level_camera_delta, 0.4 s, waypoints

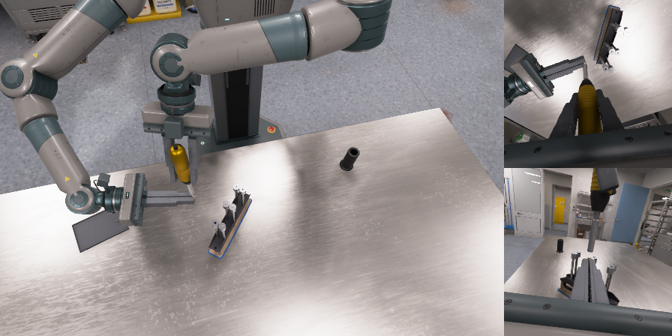R -142 740 332, 99 9 7, 7 0 -100, 2. L -134 603 323, -3 91 -41, 100 0 -9, 33. Camera 922, 2 87 50, 100 -3 0

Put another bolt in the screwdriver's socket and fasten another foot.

R500500500500500500498 L501508501500500500467
